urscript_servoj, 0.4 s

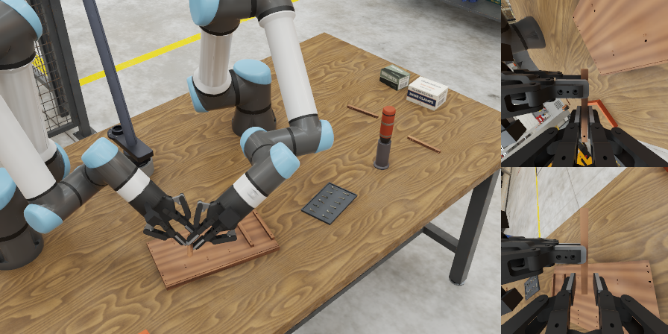R joints 19 5 149 197 81 -132, 429 -115 132, 59 36 -72, -24 -77 -58, 26. L joints 23 26 107 141 36 -18, 479 -111 147, -24 -77 -59, 59 36 -72, 8. Camera 1312 -627 1140, -60 49 -63, 65 76 -2
servoj([0.3266, 0.0826, 2.5946, 3.4351, 1.4185, -2.2960]) # right
rq_move(177) # right
servoj([0.3965, 0.4587, 1.8656, 2.4524, 0.6337, -0.3171]) # left
rq_move(230) # left

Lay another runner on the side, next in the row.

servoj([0.3152, 0.0337, 2.6075, 3.3983, 1.4104, -2.3044]) # right
servoj([0.3961, 0.4587, 1.8655, 2.4515, 0.6339, -0.3177]) # left
rq_move(254) # left
